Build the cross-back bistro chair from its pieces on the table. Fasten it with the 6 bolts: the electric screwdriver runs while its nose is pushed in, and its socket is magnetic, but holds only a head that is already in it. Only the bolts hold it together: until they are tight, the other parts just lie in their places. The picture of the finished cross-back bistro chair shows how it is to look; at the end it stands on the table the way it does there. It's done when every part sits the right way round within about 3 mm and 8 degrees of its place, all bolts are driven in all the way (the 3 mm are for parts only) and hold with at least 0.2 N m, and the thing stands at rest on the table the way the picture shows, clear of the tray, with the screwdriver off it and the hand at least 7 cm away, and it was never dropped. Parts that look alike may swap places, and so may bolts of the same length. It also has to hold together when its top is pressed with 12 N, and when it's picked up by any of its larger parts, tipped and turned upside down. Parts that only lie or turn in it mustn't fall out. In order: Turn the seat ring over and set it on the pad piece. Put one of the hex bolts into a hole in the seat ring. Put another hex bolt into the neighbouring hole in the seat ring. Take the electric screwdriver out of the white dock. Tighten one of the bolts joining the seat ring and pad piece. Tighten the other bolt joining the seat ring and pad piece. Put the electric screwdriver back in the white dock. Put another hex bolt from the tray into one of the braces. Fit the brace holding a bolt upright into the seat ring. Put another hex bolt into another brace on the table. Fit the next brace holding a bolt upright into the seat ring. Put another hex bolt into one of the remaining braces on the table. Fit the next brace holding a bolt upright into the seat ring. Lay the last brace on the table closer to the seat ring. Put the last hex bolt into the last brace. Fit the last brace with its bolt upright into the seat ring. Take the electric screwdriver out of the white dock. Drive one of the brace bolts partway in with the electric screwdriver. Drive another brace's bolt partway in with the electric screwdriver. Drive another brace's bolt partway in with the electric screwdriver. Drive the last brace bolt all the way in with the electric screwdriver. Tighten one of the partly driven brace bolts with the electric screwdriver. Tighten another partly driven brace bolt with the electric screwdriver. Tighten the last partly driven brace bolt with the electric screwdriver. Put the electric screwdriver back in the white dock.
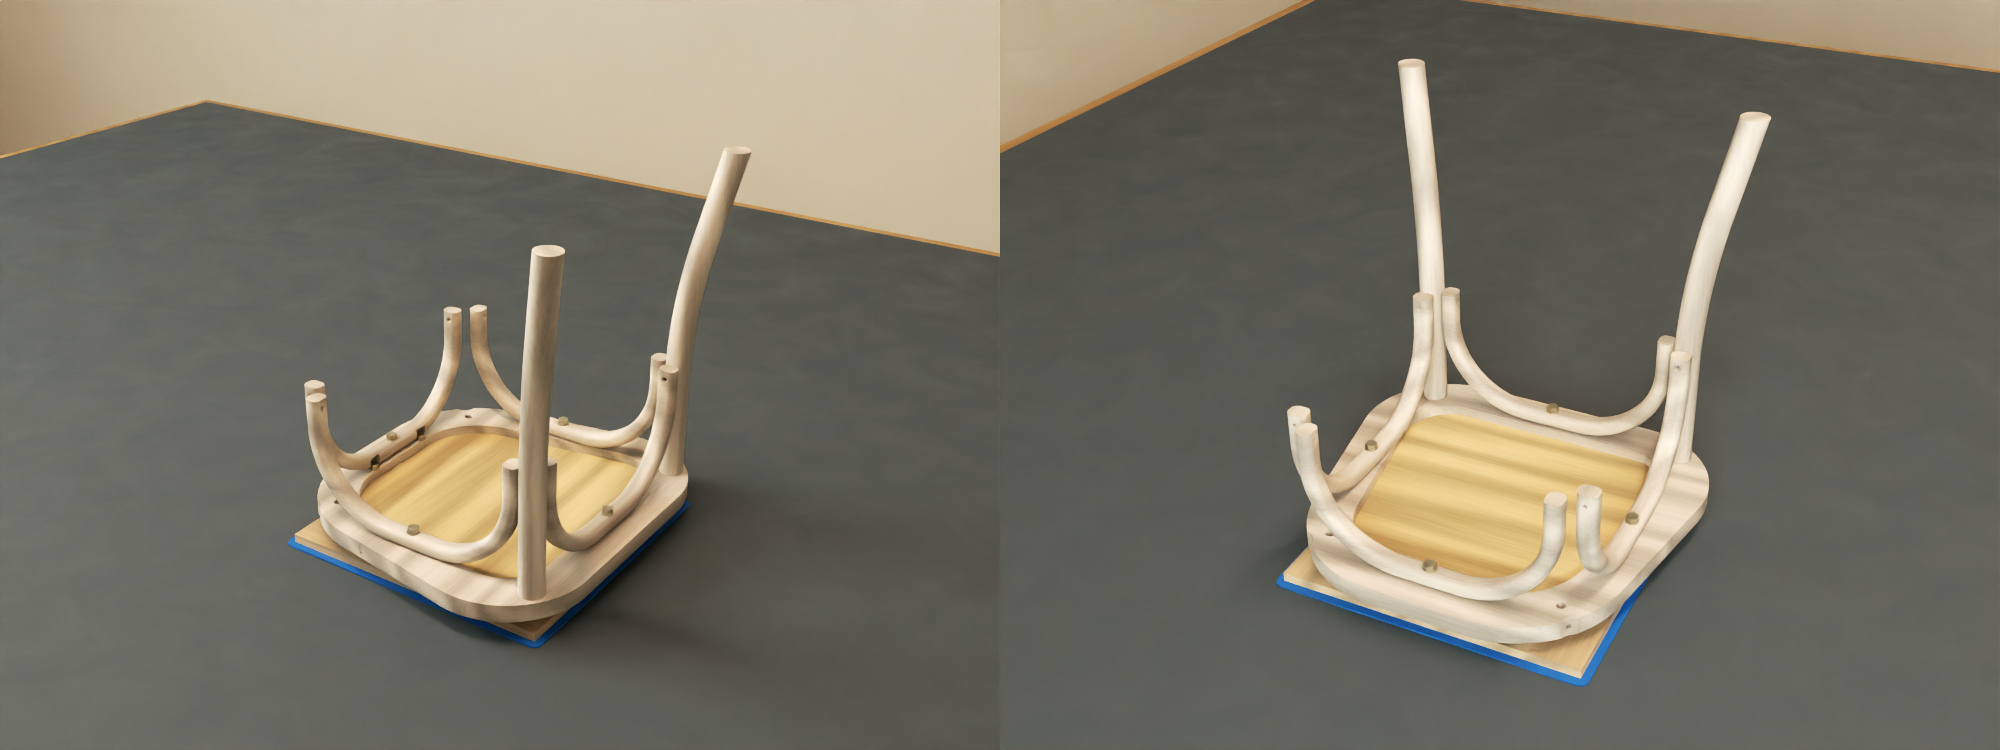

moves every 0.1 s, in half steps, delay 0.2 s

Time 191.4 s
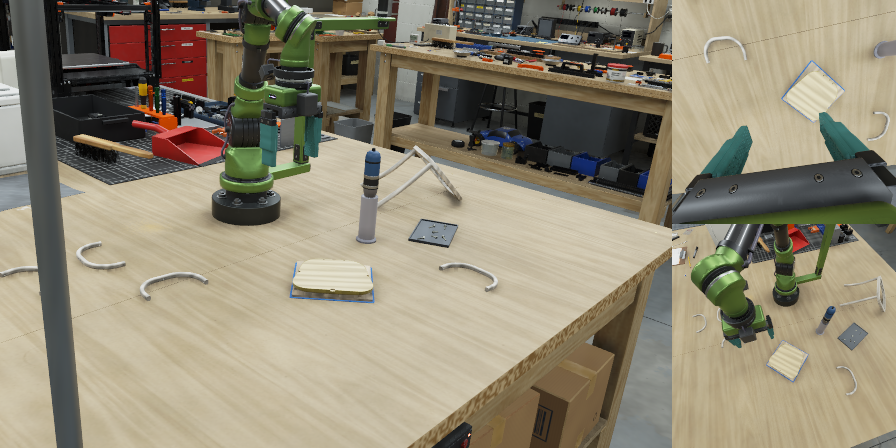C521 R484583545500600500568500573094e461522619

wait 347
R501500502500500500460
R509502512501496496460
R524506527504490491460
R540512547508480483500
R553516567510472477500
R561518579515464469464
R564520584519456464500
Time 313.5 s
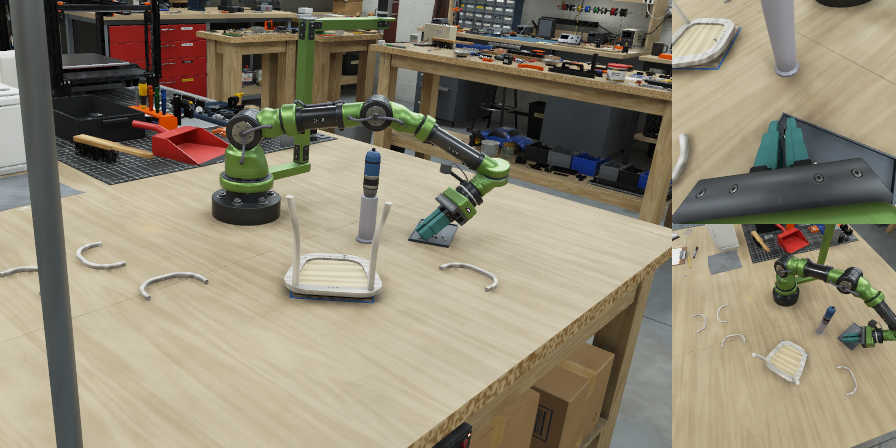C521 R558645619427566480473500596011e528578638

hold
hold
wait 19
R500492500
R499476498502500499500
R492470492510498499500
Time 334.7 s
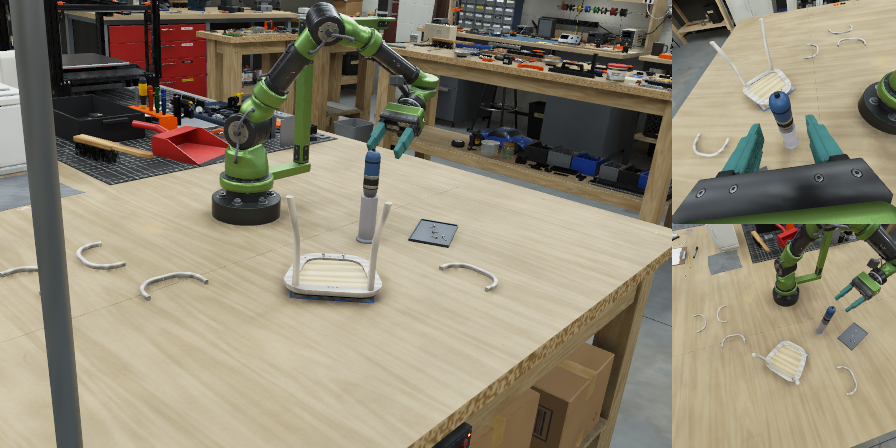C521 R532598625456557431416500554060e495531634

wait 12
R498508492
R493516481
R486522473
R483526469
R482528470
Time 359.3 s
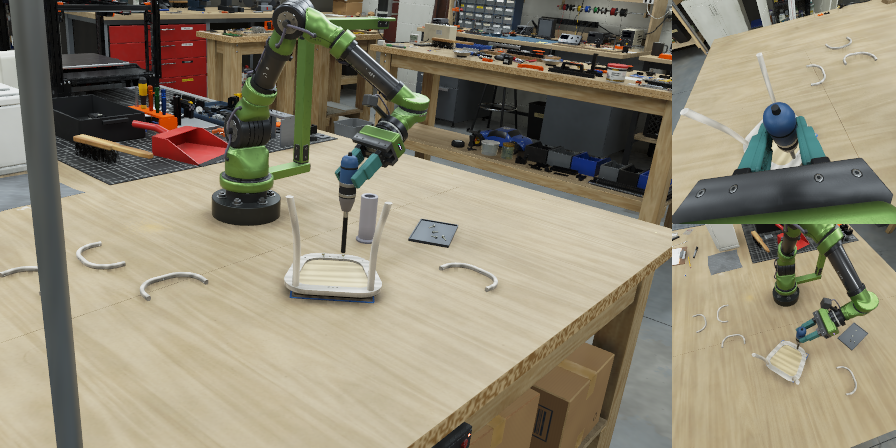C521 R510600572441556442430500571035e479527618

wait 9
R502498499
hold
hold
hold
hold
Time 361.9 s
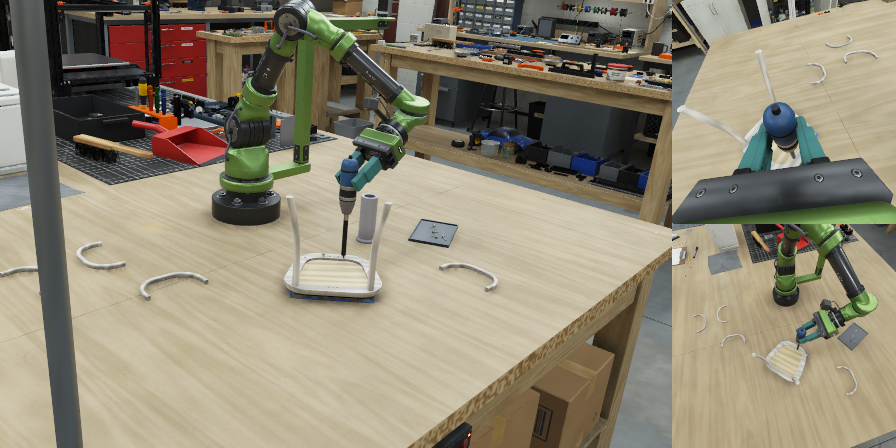C521 R511602572441556442430500571035e480528618

hold
hold
hold
hold
hold
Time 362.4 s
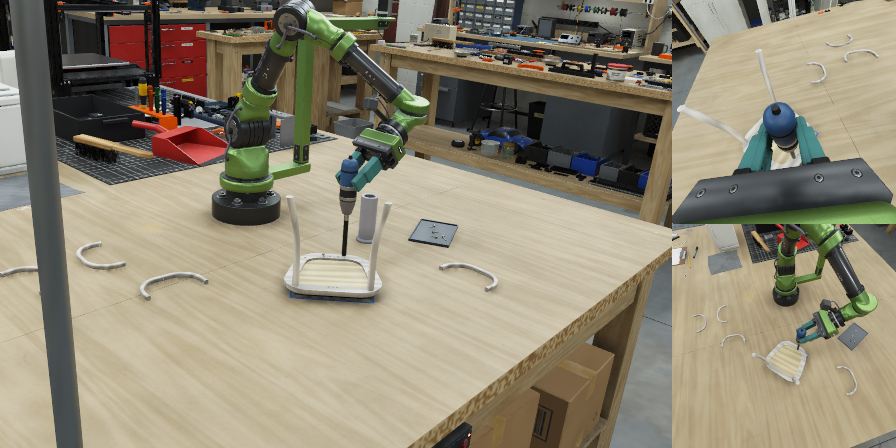C521 R511602572441557442430500571035e480528618

R500502500
R500506500
R500506500
R498506499
R498506499
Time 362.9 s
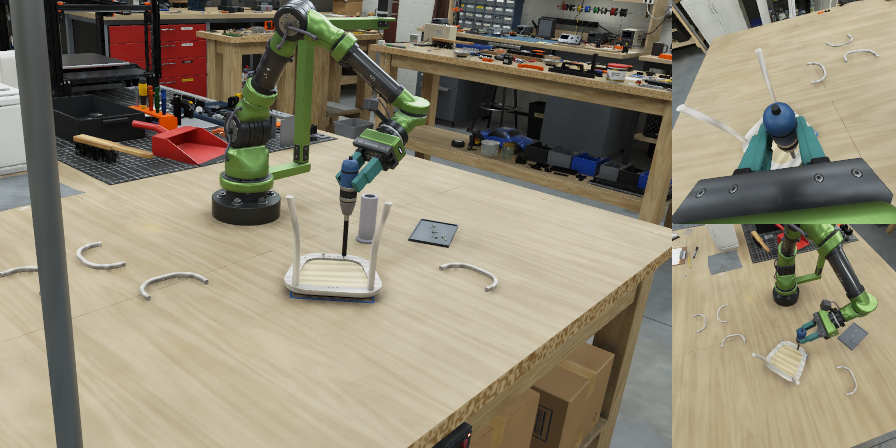C521 R511602573441557442430500571035e480528617

hold
hold
R498506501
hold
hold
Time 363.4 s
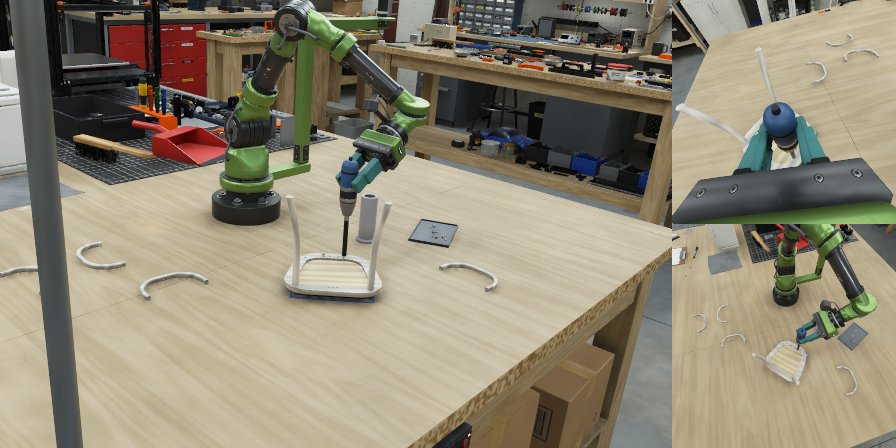C521 R511602572441557442430500571035e480528617

R498506499501500502500
hold
hold
hold
hold
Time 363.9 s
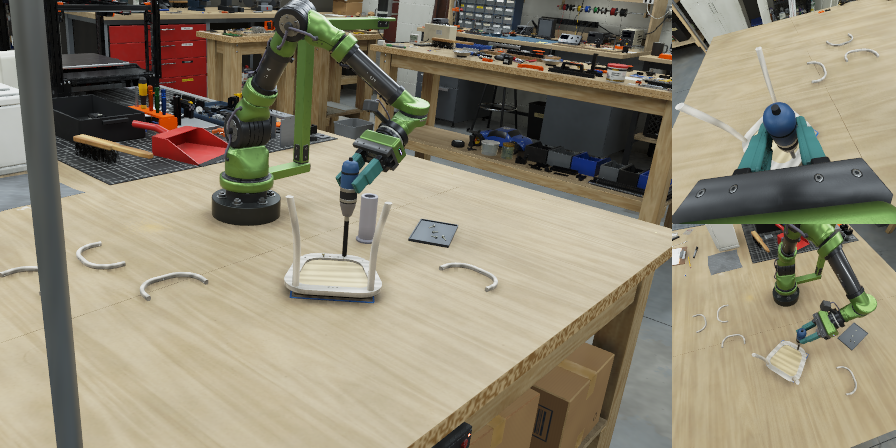C521 R511603572442557442430500571035e480528617

hold
hold
hold
hold
R498506501
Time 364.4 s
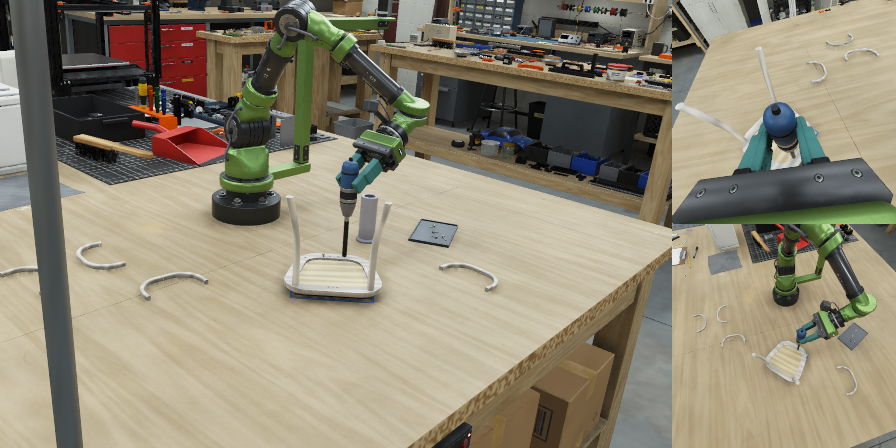C521 R511603572442557442430500571035e480528617

hold
hold
R498506499
hold
hold
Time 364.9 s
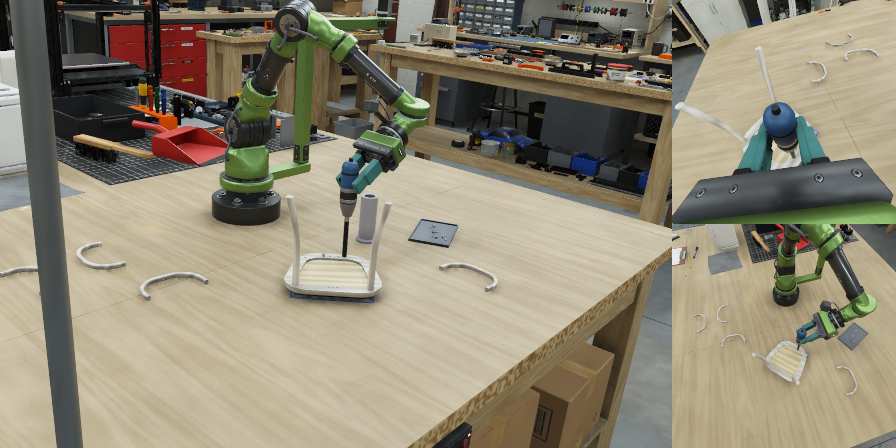C521 R511603573441557442430500571035e480528617

hold
R496506501
hold
R498506499
R498506499
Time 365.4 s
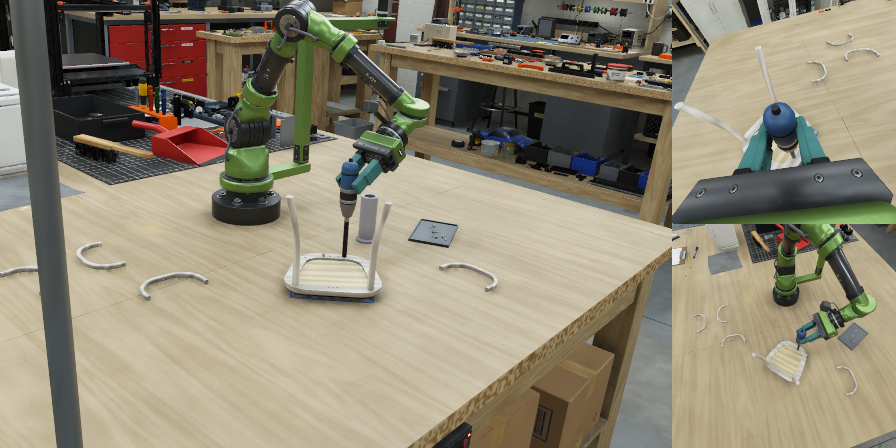C521 R511603573442557442430500571035e480528617

hold
hold
hold
hold
R498506501
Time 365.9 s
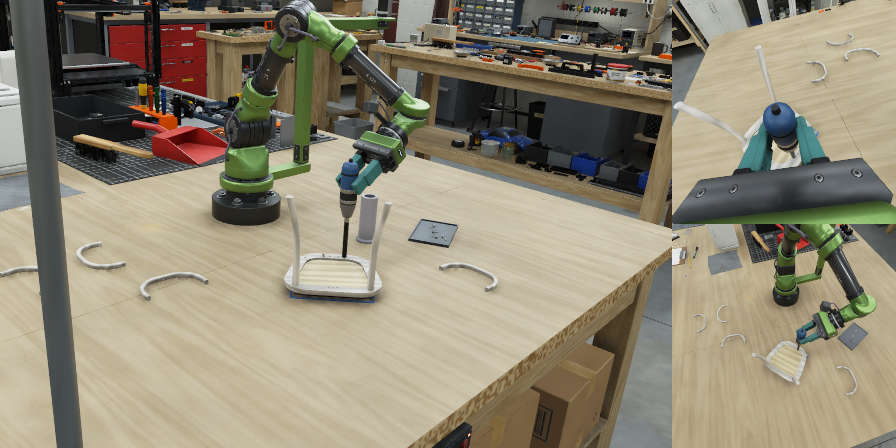C521 R511603572441557442430500571035e480528617

hold
hold
R496506499
hold
hold
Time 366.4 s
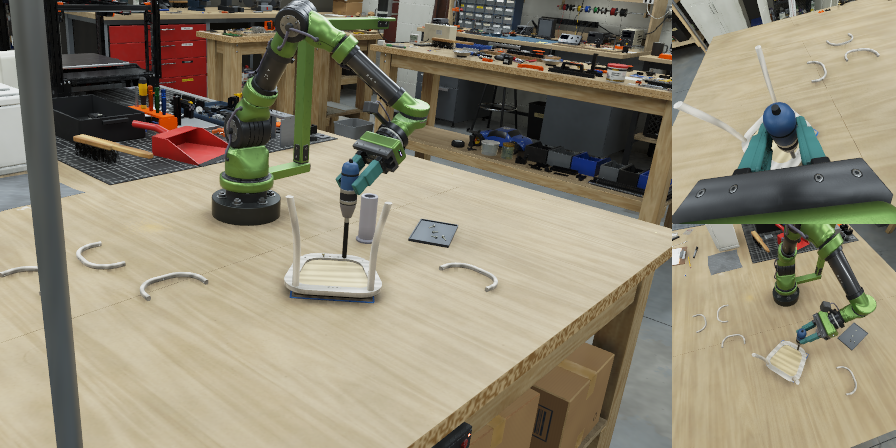C521 R511603573441557442430500571035e481528617

R498506501
hold
hold
R498506499
hold
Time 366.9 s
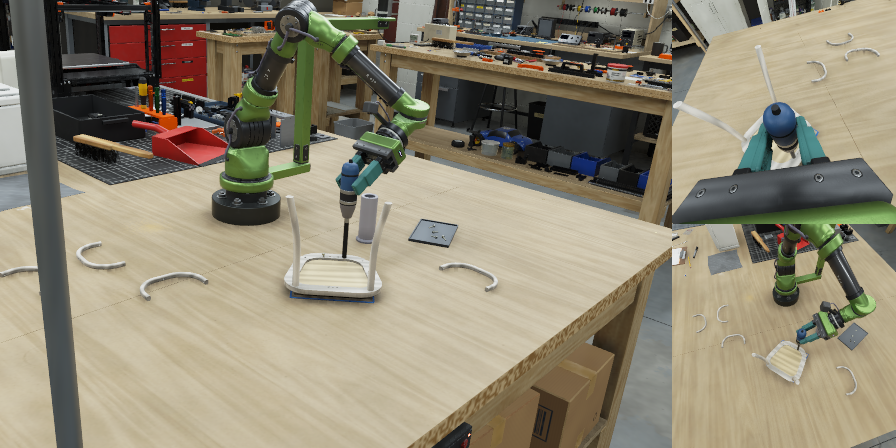C521 R511604573441557442430500571035e481528617

hold
hold
R496506501
hold
R498506499
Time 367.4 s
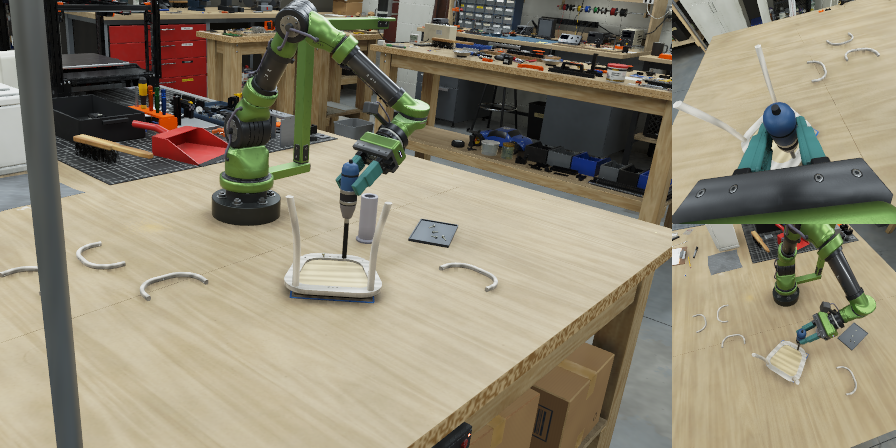C521 R511604572441557442430500571035e481528617

R498506499
hold
hold
R496508501
hold
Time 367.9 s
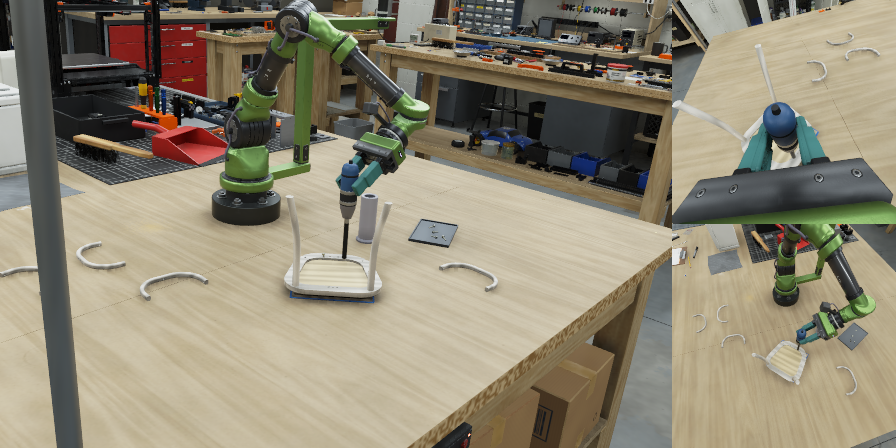C521 R511604572442557442429500571035e481529617

R498506499
R498506499
hold
hold
hold
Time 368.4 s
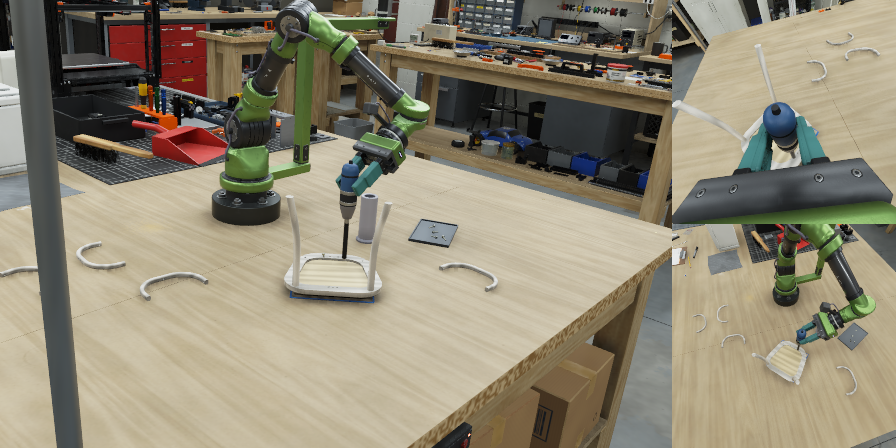C521 R511604572441557442430500571035e481529617

hold
hold
R498504499501496502500
R498500499501488502500
R496496501500488500500
R496492501
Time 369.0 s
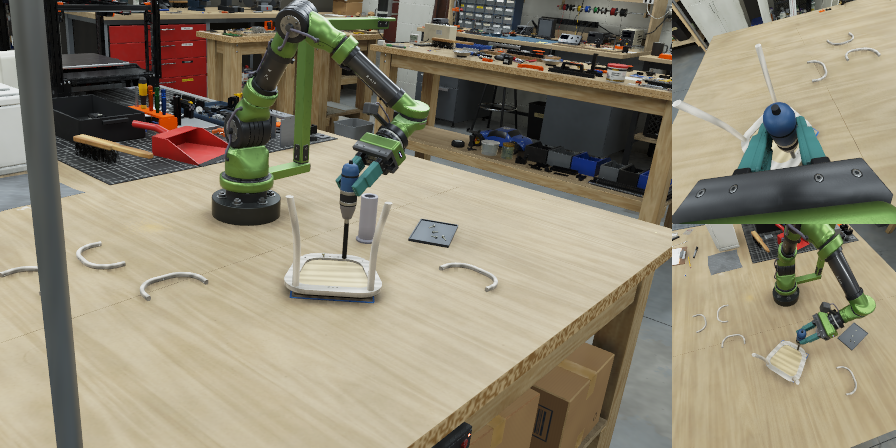C521 R511604572442557441429500570035e481528617

R498486501501498502500
R498474501
R498470501
R500466500
R502466499
